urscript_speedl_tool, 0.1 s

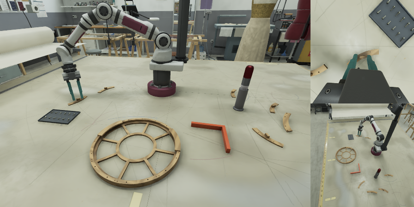R -424 397 776, 13 96 -24, -87 0 -50, 30. Camera 418, 0 49 87, 100 1 0

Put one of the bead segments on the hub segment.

speedl(in_tool([0.000, 0.000, 0.000, 0.00, 0.00, 0.00]), a=5)
rq_move(254)
